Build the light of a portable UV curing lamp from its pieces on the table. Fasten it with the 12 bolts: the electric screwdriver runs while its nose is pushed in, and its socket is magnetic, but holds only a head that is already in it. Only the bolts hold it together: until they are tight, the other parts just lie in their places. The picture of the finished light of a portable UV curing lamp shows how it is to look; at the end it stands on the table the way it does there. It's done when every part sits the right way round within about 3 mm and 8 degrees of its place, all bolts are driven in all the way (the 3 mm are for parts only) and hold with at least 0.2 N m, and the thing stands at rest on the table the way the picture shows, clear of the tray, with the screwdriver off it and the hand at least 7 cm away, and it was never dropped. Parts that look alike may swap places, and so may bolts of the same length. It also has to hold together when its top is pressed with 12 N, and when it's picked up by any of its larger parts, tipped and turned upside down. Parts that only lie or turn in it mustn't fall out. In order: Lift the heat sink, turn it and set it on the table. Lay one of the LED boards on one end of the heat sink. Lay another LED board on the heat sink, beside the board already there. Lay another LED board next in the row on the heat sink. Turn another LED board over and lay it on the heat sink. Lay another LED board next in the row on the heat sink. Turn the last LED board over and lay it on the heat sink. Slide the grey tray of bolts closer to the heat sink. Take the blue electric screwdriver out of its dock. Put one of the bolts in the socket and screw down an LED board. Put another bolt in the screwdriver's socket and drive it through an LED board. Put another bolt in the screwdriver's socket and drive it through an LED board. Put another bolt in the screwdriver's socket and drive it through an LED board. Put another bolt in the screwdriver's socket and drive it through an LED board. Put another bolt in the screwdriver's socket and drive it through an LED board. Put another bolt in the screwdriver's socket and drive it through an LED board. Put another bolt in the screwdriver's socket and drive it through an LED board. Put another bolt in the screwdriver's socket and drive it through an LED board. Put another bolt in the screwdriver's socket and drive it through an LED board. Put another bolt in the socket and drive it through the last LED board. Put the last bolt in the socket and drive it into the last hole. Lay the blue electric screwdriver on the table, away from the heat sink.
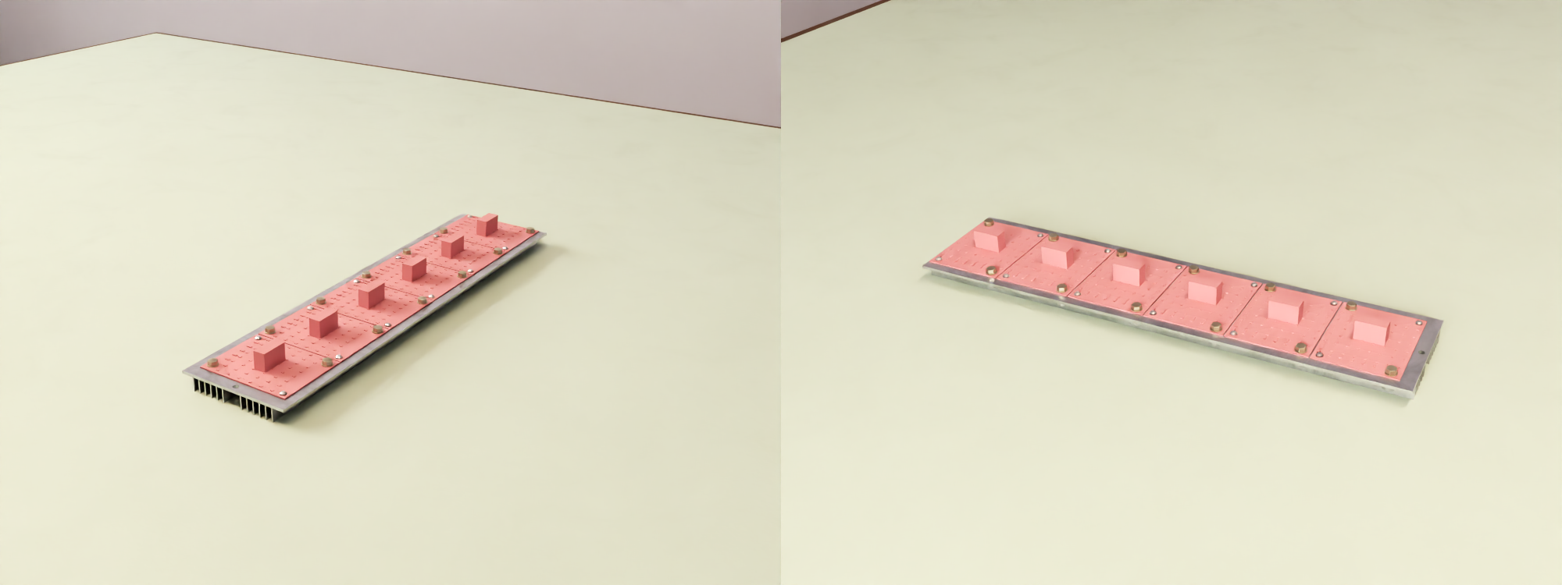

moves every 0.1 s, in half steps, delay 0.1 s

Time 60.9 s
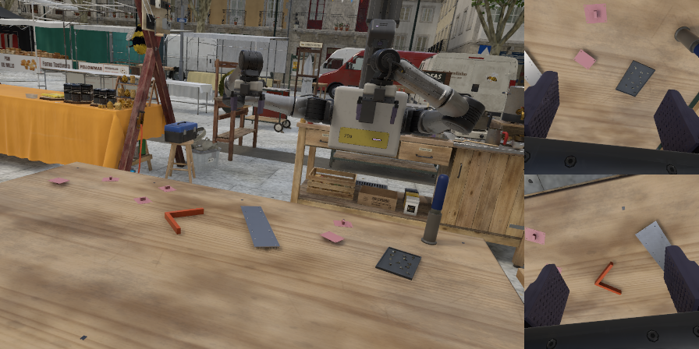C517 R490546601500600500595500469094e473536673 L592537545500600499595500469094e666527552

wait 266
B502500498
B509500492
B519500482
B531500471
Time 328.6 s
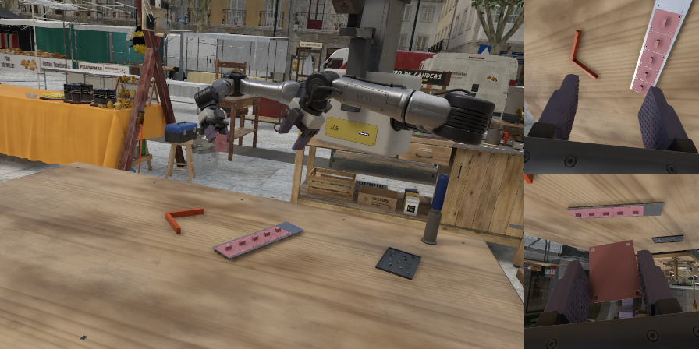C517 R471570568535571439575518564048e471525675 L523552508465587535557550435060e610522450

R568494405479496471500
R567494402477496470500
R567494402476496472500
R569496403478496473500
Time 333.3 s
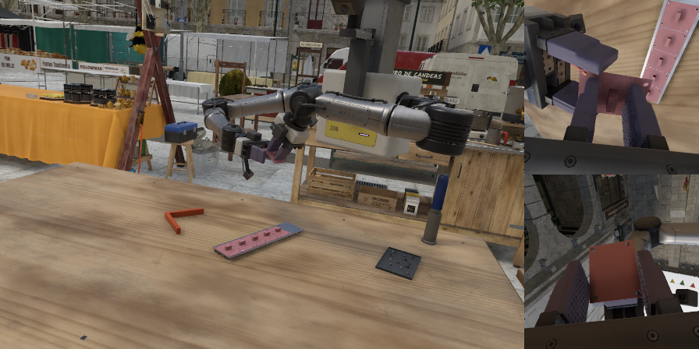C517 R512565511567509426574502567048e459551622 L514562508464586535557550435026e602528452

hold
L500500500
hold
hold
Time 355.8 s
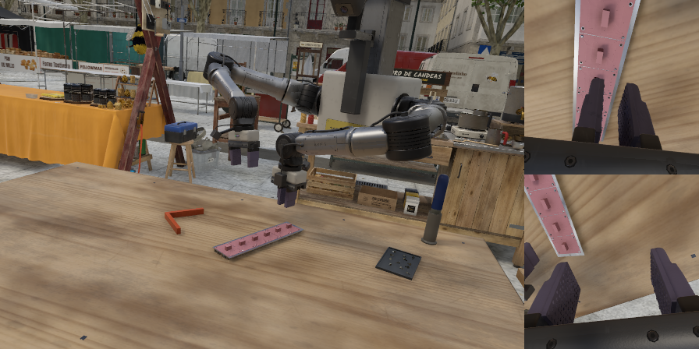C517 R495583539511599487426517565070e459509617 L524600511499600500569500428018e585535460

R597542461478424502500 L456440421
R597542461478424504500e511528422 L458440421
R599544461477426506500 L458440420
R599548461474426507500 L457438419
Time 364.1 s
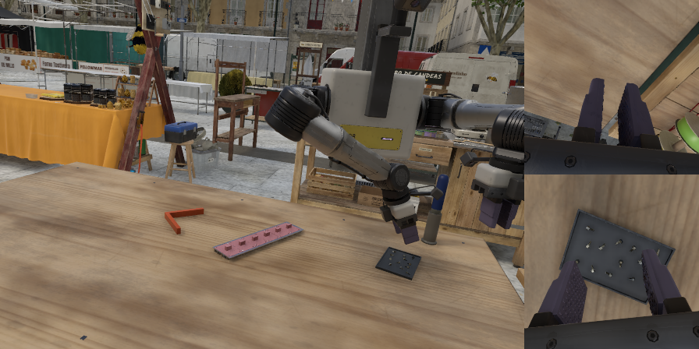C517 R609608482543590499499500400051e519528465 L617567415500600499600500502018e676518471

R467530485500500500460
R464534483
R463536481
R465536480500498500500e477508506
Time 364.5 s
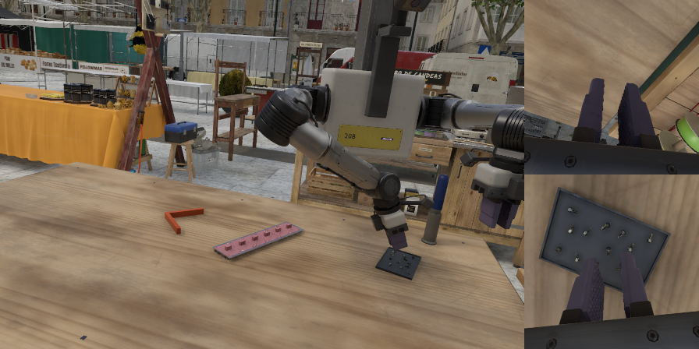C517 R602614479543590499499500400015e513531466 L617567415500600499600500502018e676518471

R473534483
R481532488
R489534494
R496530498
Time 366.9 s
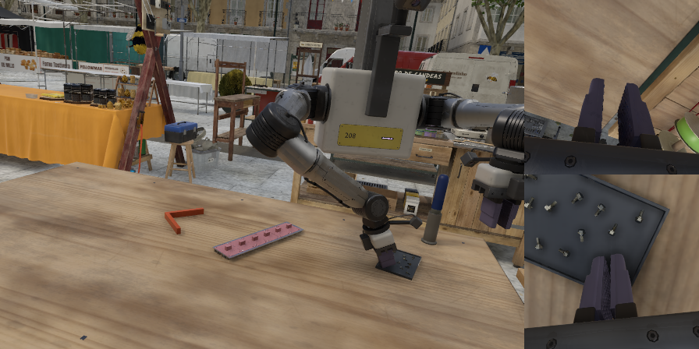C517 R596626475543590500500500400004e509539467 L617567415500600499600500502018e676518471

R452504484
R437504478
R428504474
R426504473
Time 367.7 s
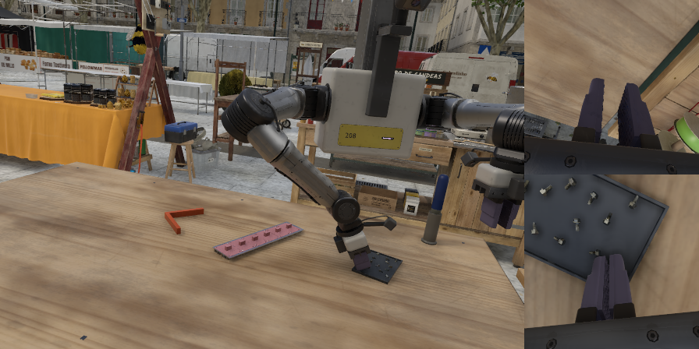C517 R576625468545590500499500400002e493532473 L617567415500600499600500502018e677518471

R424504472
R424502472
R424502474
R424504474
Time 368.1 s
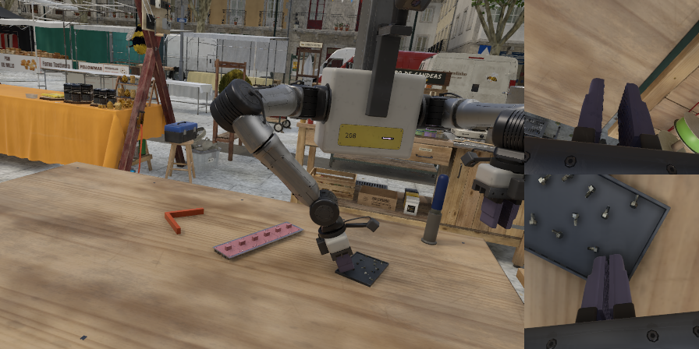C517 R564625464545589500499500400002e486527476 L617567415500600499600500502018e677518471

R424506476
R432504478
R439504479
R443504479
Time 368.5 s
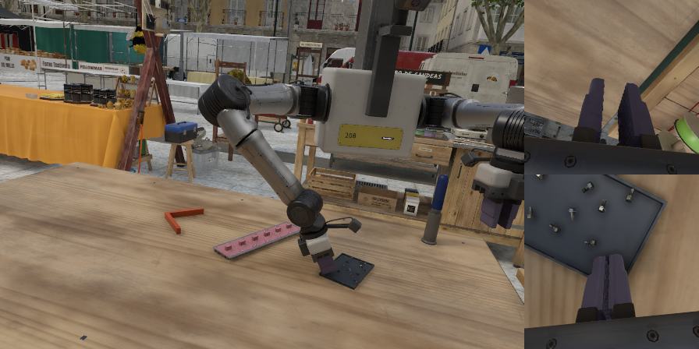C517 R552625460545590500499500400002e478526482 L617567415500600499600500502018e676518471

R450502483
R462502487
R473502491
hold
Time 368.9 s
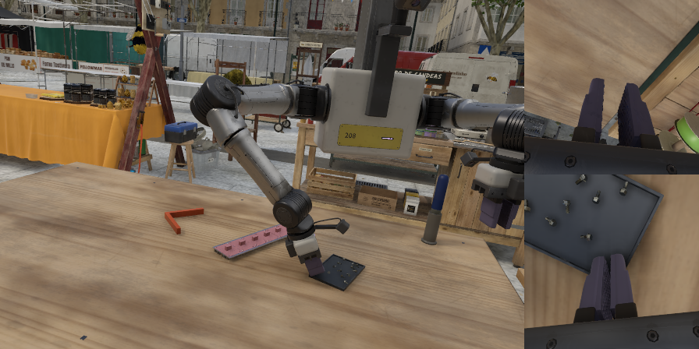C517 R544625457544590499499500400004e472527486 L617567415500600499600500502018e676518471

hold
hold
hold
Re432642582
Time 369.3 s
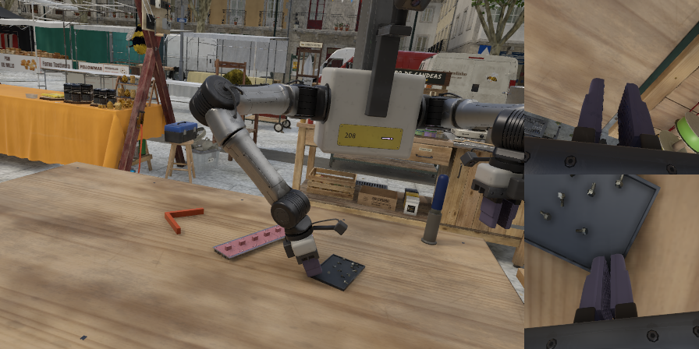C517 R543625456543590499499500400004e472527486 L617567415500600499600500502018e676518471

hold
hold
hold
R500500496
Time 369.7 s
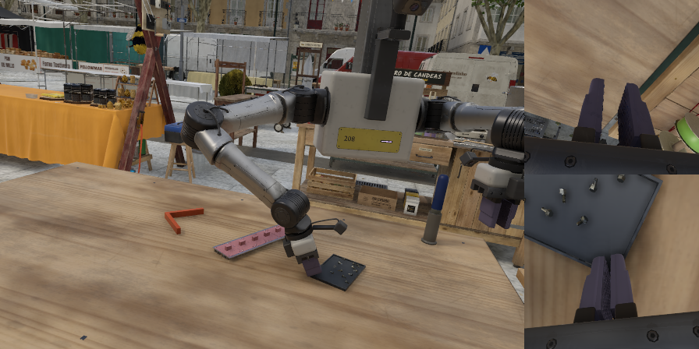C517 R543625457543590500499500400004e463544496 L617567415500600499600500502018e676519471

hold
hold
hold
hold
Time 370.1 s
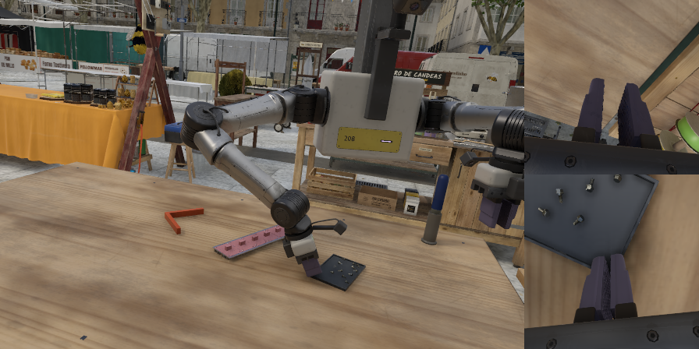C517 R543625456543590499499500400004e463545497 L617567415500600499600500502018e676519471

hold
hold
hold
hold
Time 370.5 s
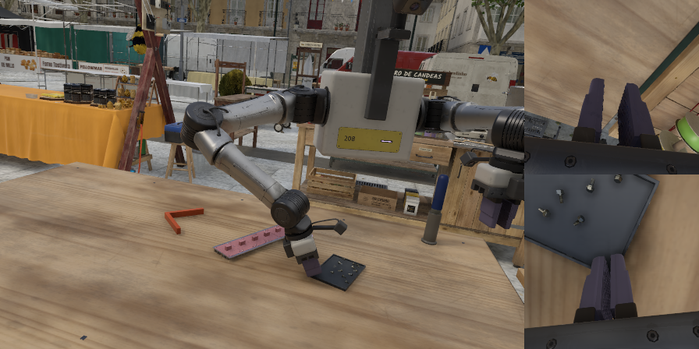C517 R543625456543590499499500400004e463545497 L617567415500600499600500502018e676519471

hold
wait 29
R500494500
R500486500501500503500
R499470502501500507500
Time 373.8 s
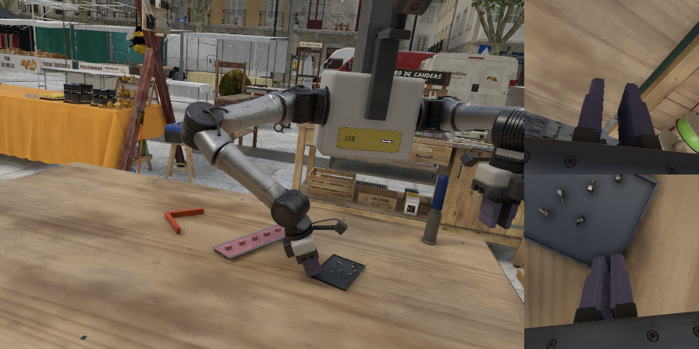C517 R543625456543590499499500400004e463545497 L617567415500600499600500502018e676519471

R499454502500500509500
R496438498501500512500
R489426492501500516500
R481416484501500519500
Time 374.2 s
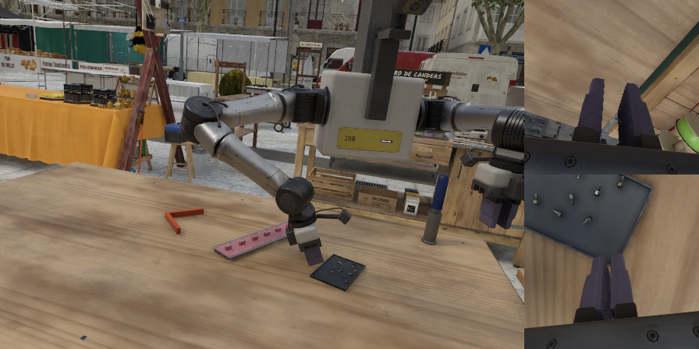C517 R543616457537593499499500400004e462540497 L617567415500600499600500502018e676519471

R474408475501500521500e499442497
R472404472501498521500
R469402468501500521500
R468406470501500521500
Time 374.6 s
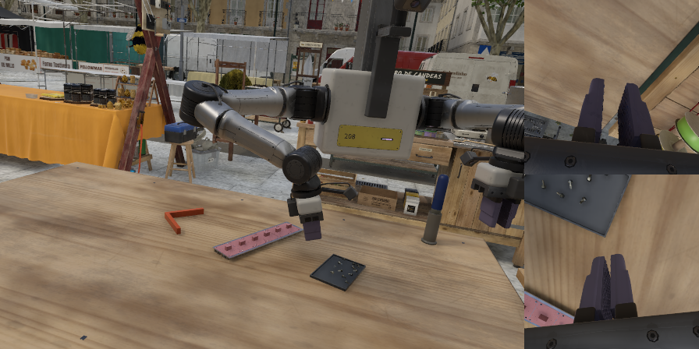C517 R538597452524597499499500400004e462529496 L617567415500600499600500502018e676518471

R470406471501500521500
R473410470501500519500e514448494
R473412470501500519500
R475426478501500516500
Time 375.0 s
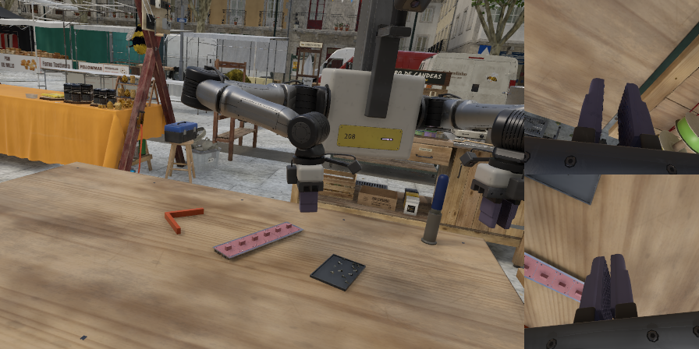C517 R532578446510599500499500400004e463519496 L617567415500600499600500502018e676518471

R483446485501500512500
R489474490501500507500
R496490495
hold
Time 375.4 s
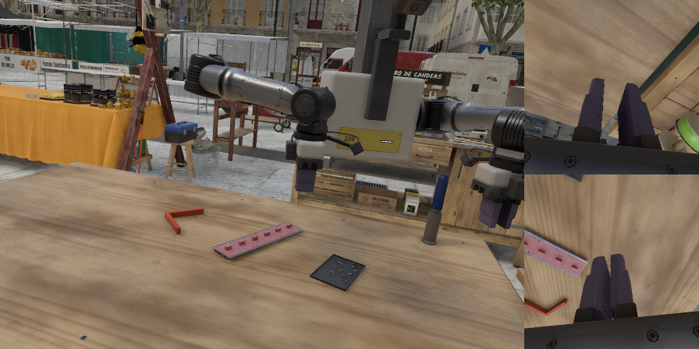C517 R528566442501600500499500400004e465513495 L617567415500600499600500502018e676519471

hold
hold
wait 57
B498501501
B489504506
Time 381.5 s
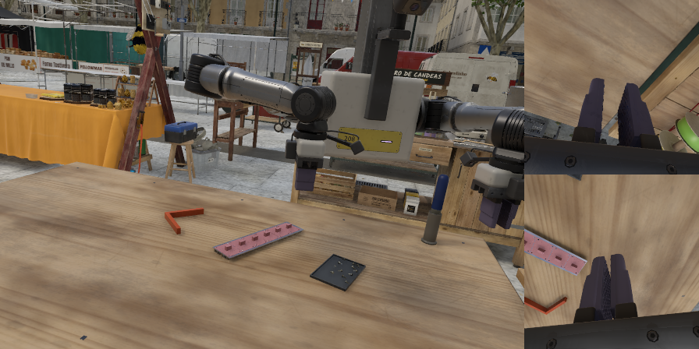C517 R527566442501600500499500400004e465513495 L617567415500600499600500502018e676519471

B476508515
B462514523
B451519529
B444522533
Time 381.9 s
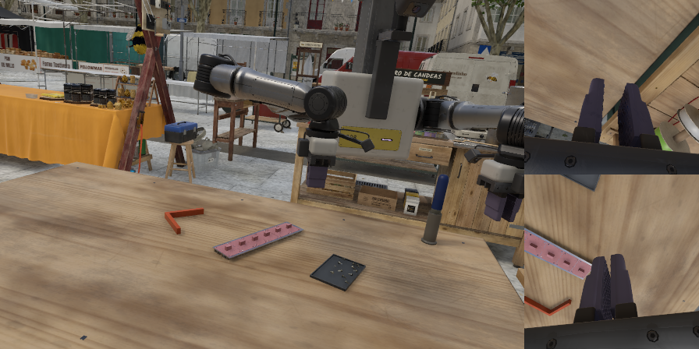C517 R537565450501600500504500400004e471513499 L627567427500600499600500507018e683519483

B444524534
B447524533
B455522529
B465518522
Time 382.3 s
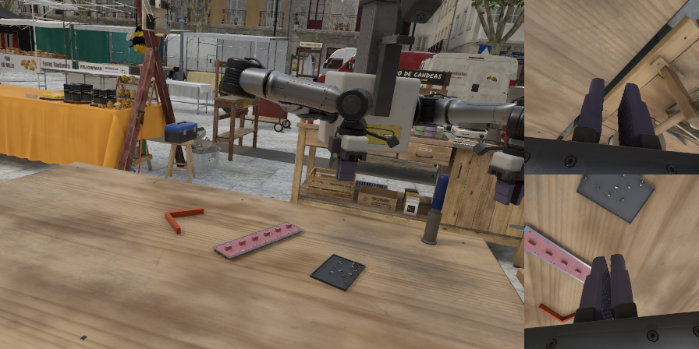C517 R558566470501600500513500401004e487513512 L650567455500600499599500516018e699519516

B478512514
hold
hold
hold
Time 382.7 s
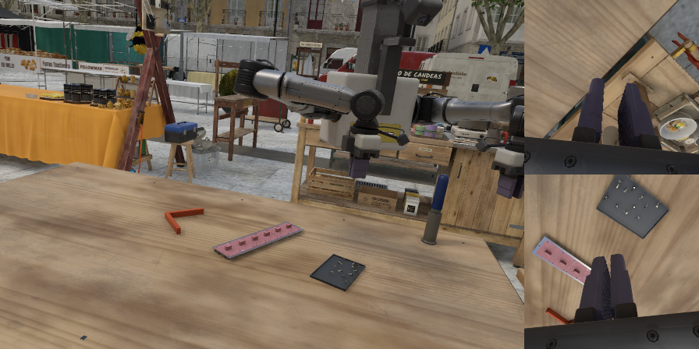C517 R566566477501600500517500401004e495513518 L658567466500600499598500520018e707519532

hold
hold
hold
hold
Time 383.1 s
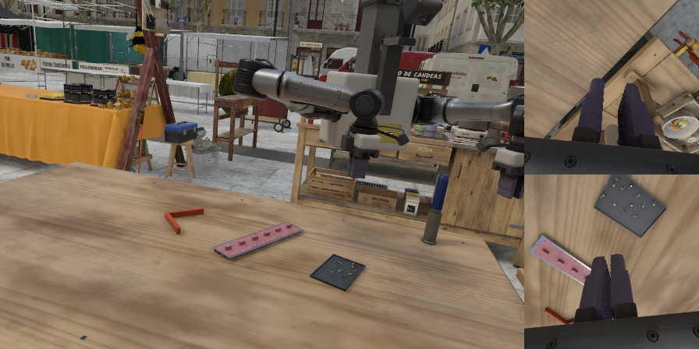C517 R565566476501600500517500401004e494513517 L658567465500600499598500520018e706519531

hold
hold
hold
hold
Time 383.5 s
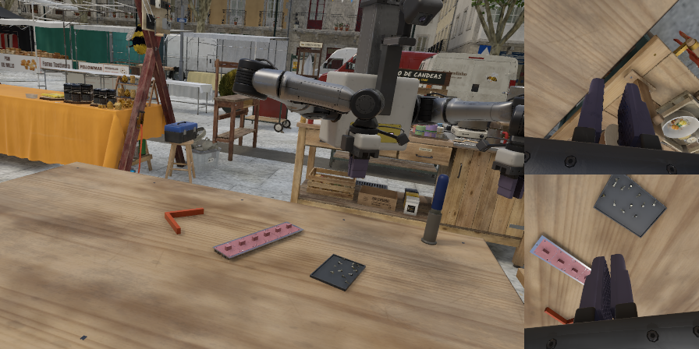C517 R565566476501600500517500401004e494513517 L658567465500600499598500520018e706519531

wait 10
R502500501500500500540
R511502506505496496540
R524504510513492489540
R546508520524486481540
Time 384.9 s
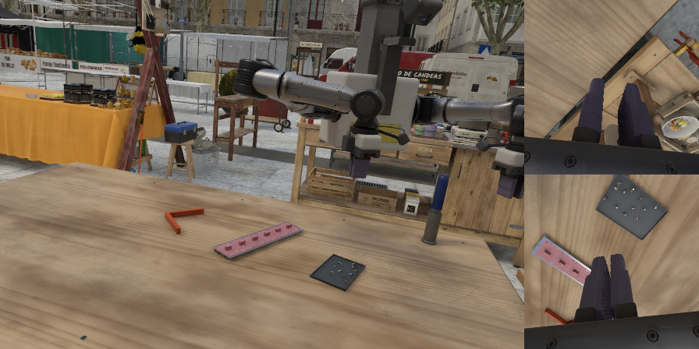C517 R567566477503600503519502402004e495513517 L658567465500600499598500520018e706519531

R566512530531480471540
R581514535536476462540
R585516535540476458540
R587516536539476455540e535548471
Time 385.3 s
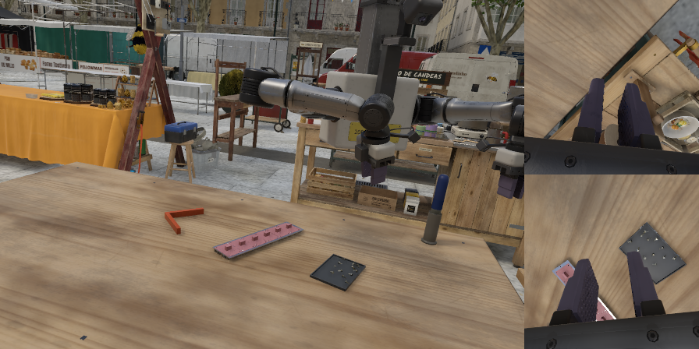C517 R581568483522594527535518408036e499518513 L658567465500600499598500520018e706519531

R589514537537476451540
R590512536536478449540
R590512536534480448535
R589510537532482447500
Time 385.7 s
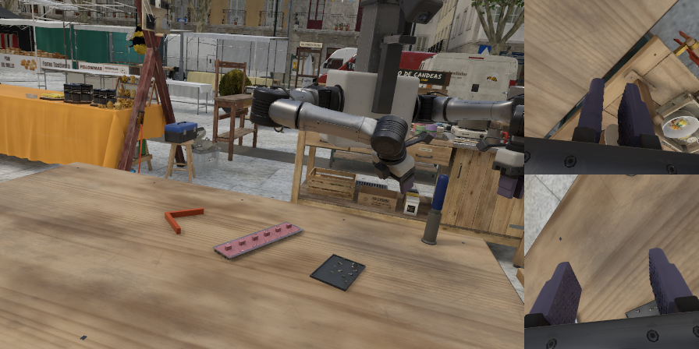C517 R599571490544571555557525422072e507530507 L658567465500600499598500520018e706518531

R586510538531484444500e546580486
R584510537531488444500
R583508535531490444500
R580508533529492445500
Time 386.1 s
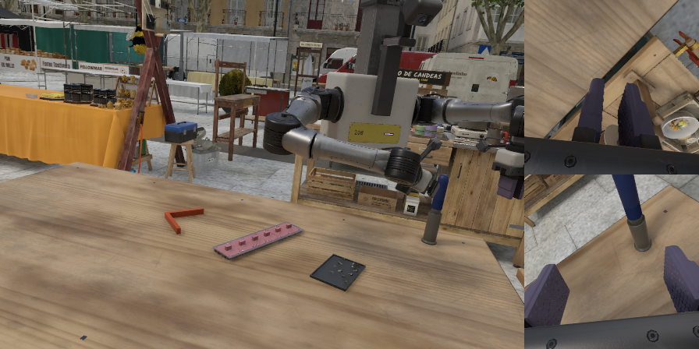C517 R617573498558536573574516434093e517546504 L658567465501600499598500520018e706519531

R576510528525496448500
R557508521520498461500
R536504512513500475500
R518500505506500488500
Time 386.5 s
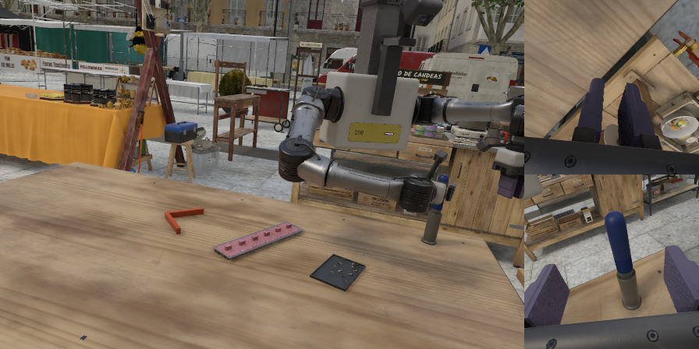C517 R631574504562503579579502438093e529565505 L658567465501600499598500520018e706519531

R505500503
Re498494499
hold
hold
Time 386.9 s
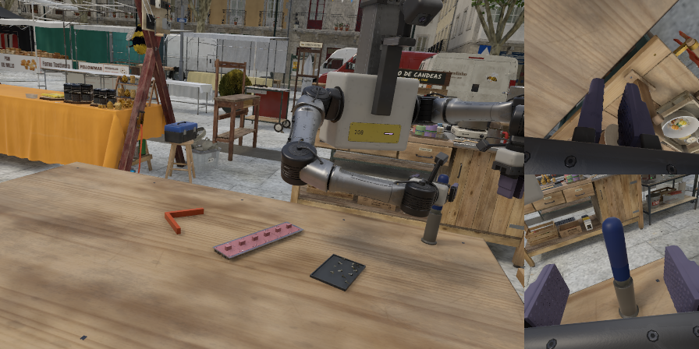C517 R632574504562500579579500438093e531567506 L658567465500600499598500520018e706519531

hold
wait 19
R502502501500500500466
R506506505
R510514514
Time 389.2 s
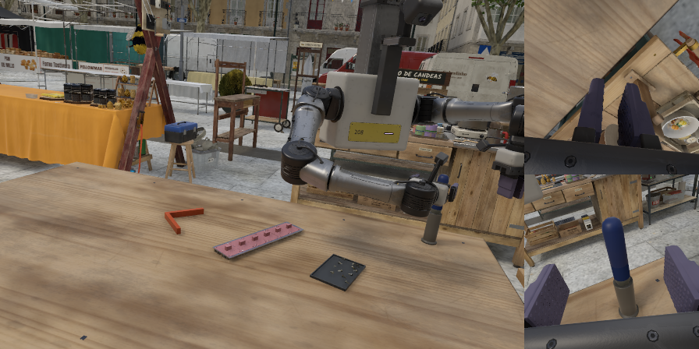C517 R632575504562500579579500438093e531567506 L658567465500600499598500520018e706519531

R520524526
R529532535
R537538542
R538540544501502498500
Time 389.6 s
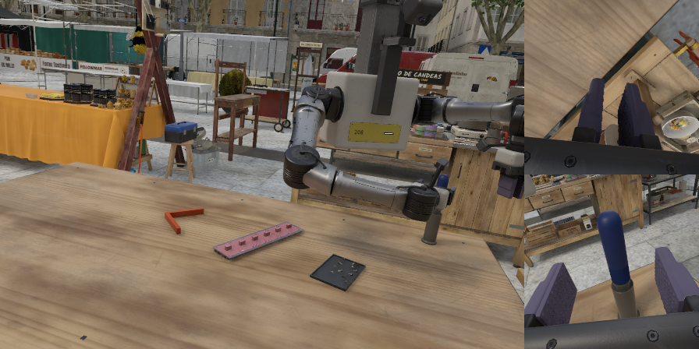C517 R637580510562500579579500438073e534570507 L658567465500600499598500520018e706519531

R537536546
R533528544
R529516540
R525508534
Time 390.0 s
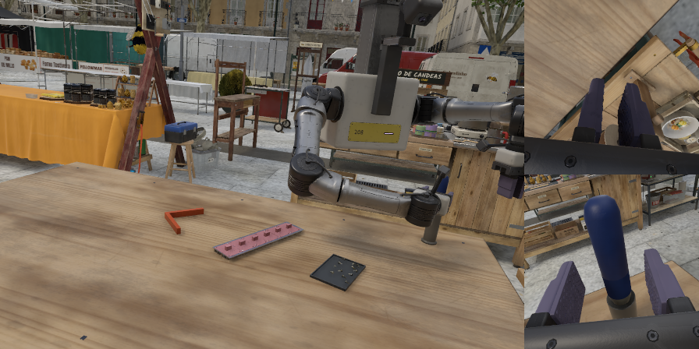C517 R645587520562499578578499438059e538576509 L658567465500600499598500520018e706519531

R523502530e514500498
R520500526
R515498519
R510500512
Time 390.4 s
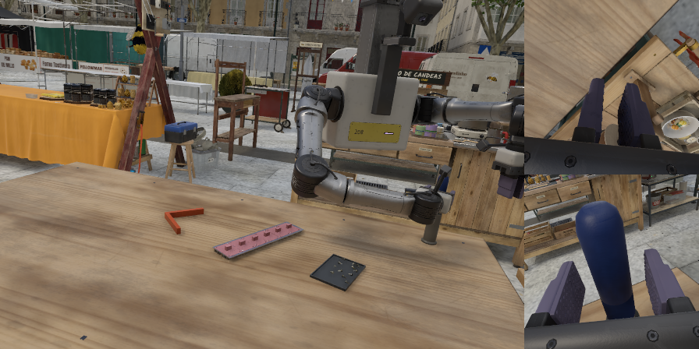C517 R649587526562499578578500438059e541577509 L658567465500600499598500520018e706519531

hold
hold
R500500500500500500460
R500500500500500500460
R500500500500500500460
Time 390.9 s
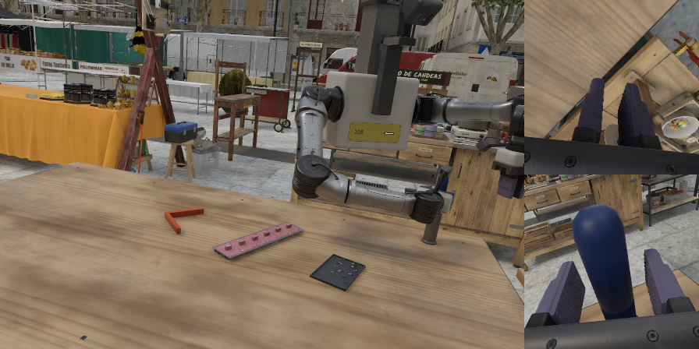C517 R650587527562499578578500438059e542577509 L658567465500600499598500520018e706519531

hold
R500500500500500500460
R500500500500500500460
R500500500500500500467
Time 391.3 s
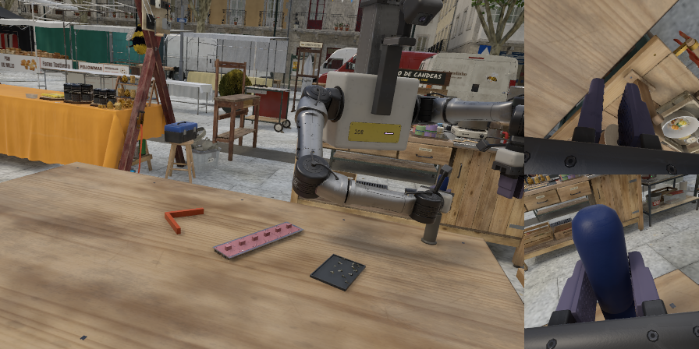C517 R650587527562499578578499438032e542577509 L658567465500600499598500520018e706519531

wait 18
R499498502
R499488502
R500474500
R499454497
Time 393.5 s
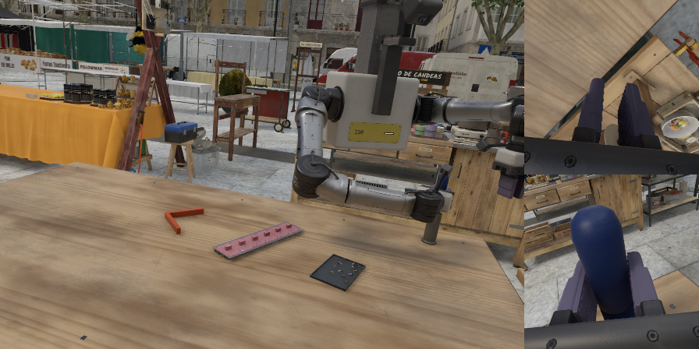C517 R650586527562499578578500438031e542577509 L658567465500600499598500520018e706519531

R499440497
R500430500
R499426502
R501424503e497456480
